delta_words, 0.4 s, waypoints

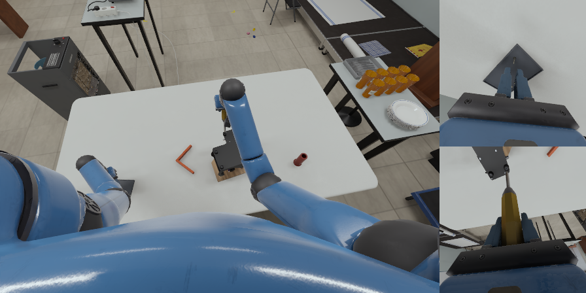R 22 609 510, -7 89 46, -99 0 -17, 36. L -544 922 257, 6 99 -12, 87 1 50, 13. Base. Camera 977, 0 89 46, 100 0 0

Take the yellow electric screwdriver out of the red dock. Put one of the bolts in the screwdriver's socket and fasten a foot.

R down 1 near 1 close 10 L right 0 B500500500
